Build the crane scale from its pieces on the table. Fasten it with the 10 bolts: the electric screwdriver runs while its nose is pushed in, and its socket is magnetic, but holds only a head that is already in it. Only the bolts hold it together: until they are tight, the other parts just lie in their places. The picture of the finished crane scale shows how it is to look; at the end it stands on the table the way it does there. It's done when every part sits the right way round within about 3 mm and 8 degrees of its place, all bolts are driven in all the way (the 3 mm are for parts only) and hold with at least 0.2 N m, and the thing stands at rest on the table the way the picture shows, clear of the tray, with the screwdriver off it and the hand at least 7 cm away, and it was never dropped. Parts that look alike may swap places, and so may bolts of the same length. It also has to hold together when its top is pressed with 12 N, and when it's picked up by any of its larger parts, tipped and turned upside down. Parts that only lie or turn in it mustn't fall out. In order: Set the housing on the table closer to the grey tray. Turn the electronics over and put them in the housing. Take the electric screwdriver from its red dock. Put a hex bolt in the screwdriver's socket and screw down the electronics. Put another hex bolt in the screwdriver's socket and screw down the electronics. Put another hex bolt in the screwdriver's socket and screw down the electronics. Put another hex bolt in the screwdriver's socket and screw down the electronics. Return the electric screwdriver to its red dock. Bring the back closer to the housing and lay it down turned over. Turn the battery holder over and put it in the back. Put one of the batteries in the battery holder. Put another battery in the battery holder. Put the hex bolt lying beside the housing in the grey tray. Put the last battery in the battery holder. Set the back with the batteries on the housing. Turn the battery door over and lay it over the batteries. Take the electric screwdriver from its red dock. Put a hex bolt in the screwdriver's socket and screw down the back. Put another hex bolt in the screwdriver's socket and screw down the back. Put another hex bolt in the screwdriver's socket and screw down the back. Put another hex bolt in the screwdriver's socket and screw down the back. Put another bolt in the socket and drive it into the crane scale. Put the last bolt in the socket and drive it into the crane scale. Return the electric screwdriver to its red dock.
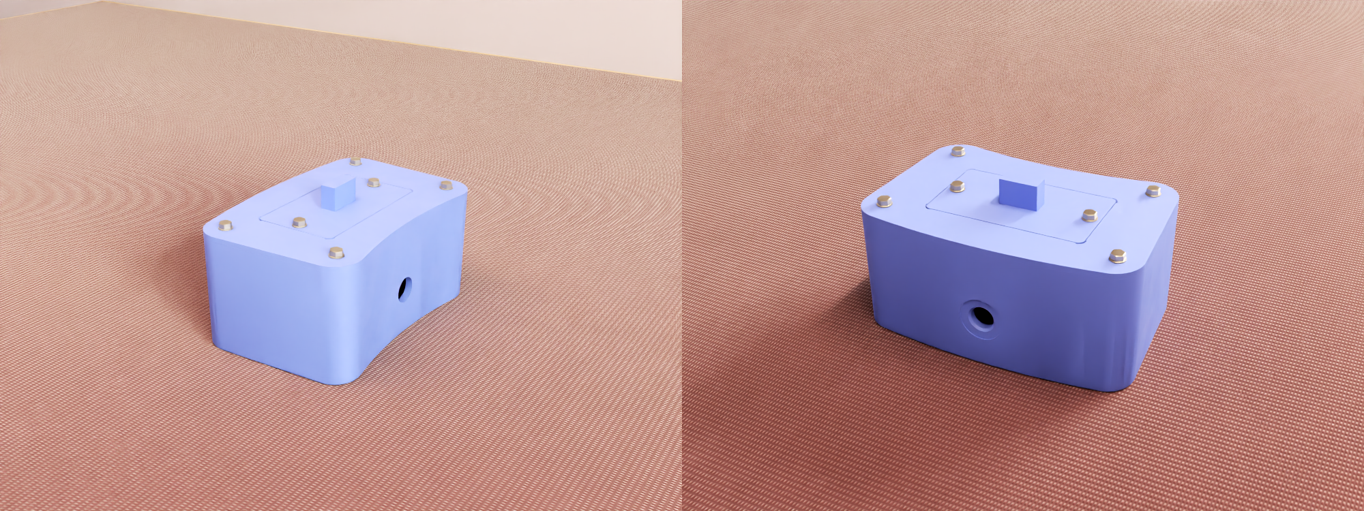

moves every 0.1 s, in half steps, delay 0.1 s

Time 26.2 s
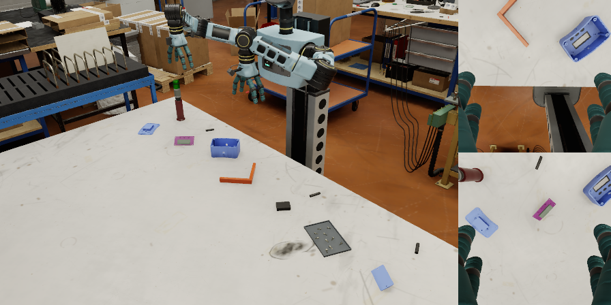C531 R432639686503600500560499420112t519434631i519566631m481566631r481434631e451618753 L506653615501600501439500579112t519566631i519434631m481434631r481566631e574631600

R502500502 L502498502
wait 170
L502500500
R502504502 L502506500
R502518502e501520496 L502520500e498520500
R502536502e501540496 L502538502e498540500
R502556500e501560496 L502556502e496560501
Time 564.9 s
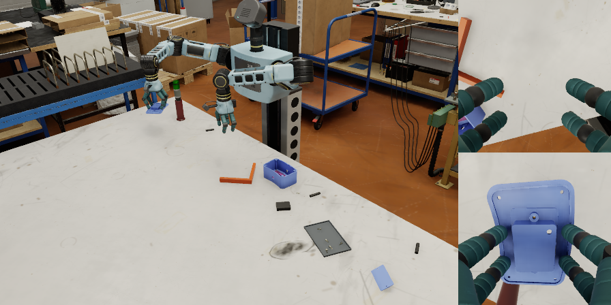C531 R397697704499600498403500523052t518466631i519534632m481534632r481466631e416644778 L484693621502600500470500595054t519535617i519465618m481465617r481535617e558633614

B472560502
B471561502
B472560501
B474556501
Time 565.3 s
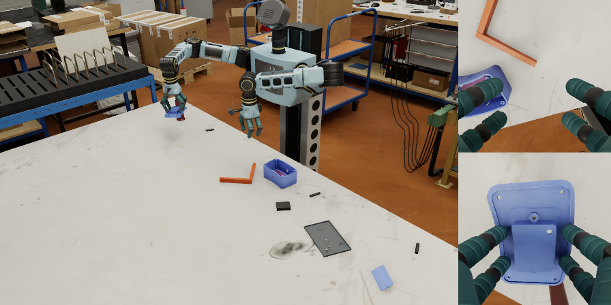C531 R423697690499600498403500522052t518466631i519534632m481534632r481466631e440645765 L510693607502600500470500595054t519535617i519465618m481465617r481535617e583632601

B476550501
B480543501
B484535501
B488525501
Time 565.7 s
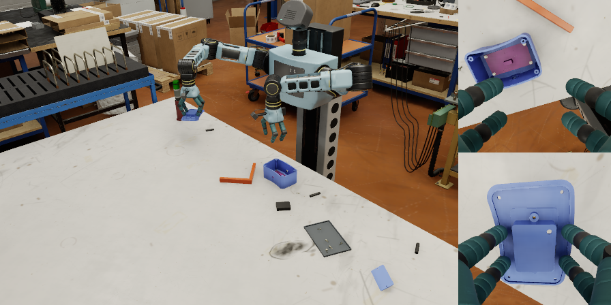C531 R443697679499600498402499522052t518466631i519534632m481534632r481466631e462645753 L531693597502600500470500595054t519535617i519465618m481465617r481535617e604632590

B493514500
hold
hold
hold
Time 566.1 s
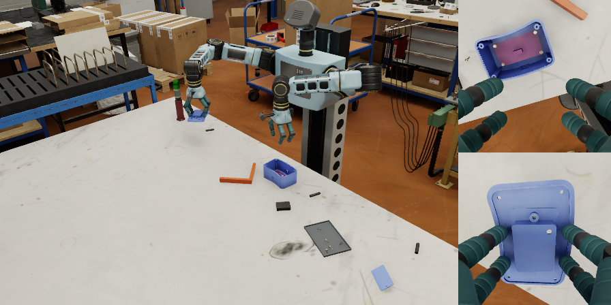C531 R448697677499600498402499522052t518466631i519534632m481534632r481466631e469645749 L536693594502600500469500595054t519535617i519465618m481465617r481535617e611632587

hold
hold
hold
hold
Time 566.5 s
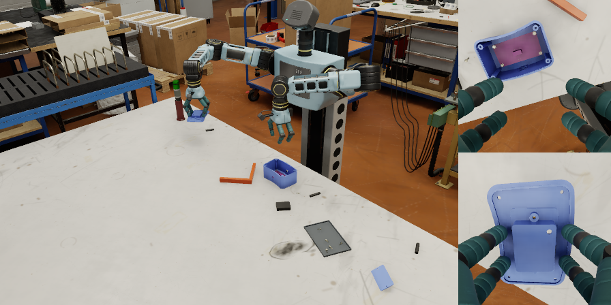C531 R448697677499600498402500522052t518466631i519534632m481534632r481466631e469645749 L535693594502600500469500595054t519535617i519465618m481465617r481535617e612632587

hold
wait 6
Lt500501501i500499501m500499501r500501501
Lt500507506i500493506m500493506r500507506
Lt500518512i500482512m500482512r500518512
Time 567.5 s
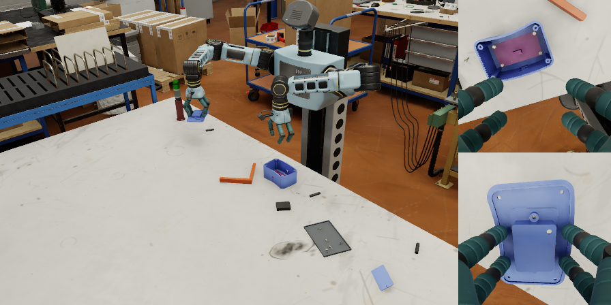C531 R448697677499600498402500522052t518466631i519534632m481534632r481466631e469645749 L535693594502600500469500595054t519535618i519465618m481465618r481535618e612632587

Lt500525512i500474512m500474512r500526512
Lt500520508i500477508m500477508r500523508
Li500485503m500485503r500516503
Lt500506500
